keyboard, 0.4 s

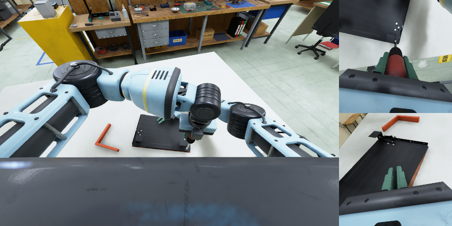R -54 574 331, -75 51 -43, -50 -1 87, 9. L 89 424 175, 0 100 -2, 99 0 -11, 36. Base. Head 0 56. Camera 1364, 0 83 56, 100 0 0

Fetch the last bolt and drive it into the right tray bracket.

R> r9 s1 L> d2 r69 x36
